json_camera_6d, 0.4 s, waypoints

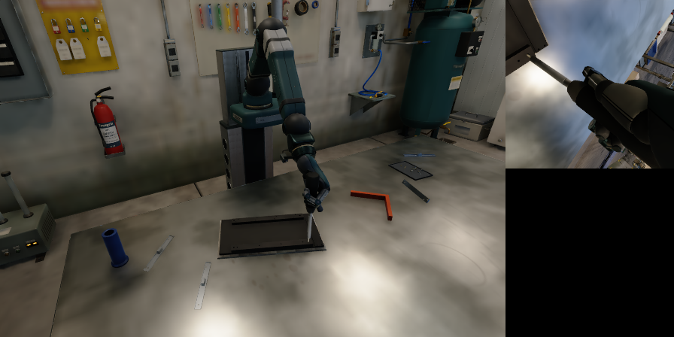R 131 105 696, -45 81 -39, 89 45 -9, 0, tips 66 96 77, 21 38 78, 5 34 72. Base. Camera 600, -5 -88 -47
{"arm": {"position": [0.131, 0.105, 0.696], "rotation": [-0.103, 0.385, 0.917, 0.888, 0.451, -0.090], "gripper": 0.000, "thumb": [0.066, 0.096, 0.077], "index": [0.021, 0.038, 0.078], "middle": [0.005, 0.034, 0.072]}, "base": [0.000, 0.000, 0.000]}

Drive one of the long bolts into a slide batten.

{"arm": {"position": [0.131, 0.110, 0.698], "rotation": [-0.101, 0.382, 0.919, 0.887, 0.452, -0.090], "gripper": 0.000, "thumb": [0.064, 0.096, 0.079], "index": [0.022, 0.039, 0.072], "middle": [0.005, 0.037, 0.062]}, "base": [0.000, 0.000, 0.000]}
